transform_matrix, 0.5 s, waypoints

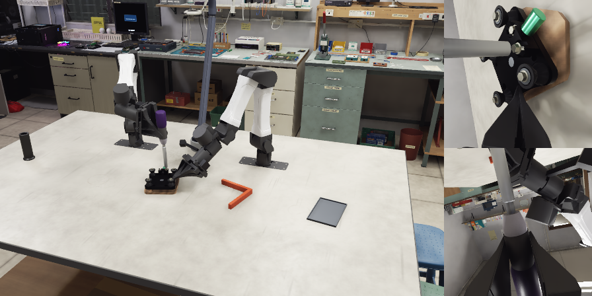R 332 -15 196, 11 98 -17, -99 13 6, 31. L 349 35 42, 63 -49 -60, -47 37 -80, 0. Camera 1578 656 777, -86 -30 -41, -33 94 -1
right matrix: -0.078 -0.990 0.115 0.332 -0.158 0.126 0.979 -0.015 -0.984 0.059 -0.166 0.196; gripper: 0.031
left matrix: -0.617 -0.469 0.632 0.349 -0.787 0.370 -0.494 0.035 -0.002 -0.802 -0.597 0.042; gripper: 0.000

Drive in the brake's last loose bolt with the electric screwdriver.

right gripper: 0.021
left matrix: -0.617 -0.470 0.632 0.348 -0.787 0.370 -0.493 0.035 -0.002 -0.802 -0.598 0.042
